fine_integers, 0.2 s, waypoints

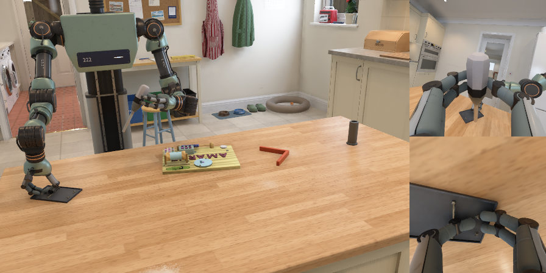R 556 -297 3, -17 -4 -98, -27 -96 9, 7, tips 0 -13 129, 12 12 130, -12 12 131. L 498 95 298, 34 -89 31, -94 -30 17, 27, tips 0 22 144, 12 -23 146, -12 -22 146. Base. Camera 1845 -94 617, -89 29 -34, 32 95 -4
55608,-29738,342,30336,-4280,-2493,733,0,-1258,12897,1152,1190,13016,-1151,1181,13087,49794,9540,29785,12341,-6894,14940,2712,0,2175,14436,1152,-2265,14634,-1151,-2229,14631,0,0,0

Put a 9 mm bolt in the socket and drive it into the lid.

55597,-29739,352,30327,-4301,-2497,778,0,-1264,12919,1152,1133,13089,-1151,1207,13103,49830,9508,29832,12337,-6886,14940,1253,0,-929,12934,1152,229,13668,-1151,299,13618,5,1,0
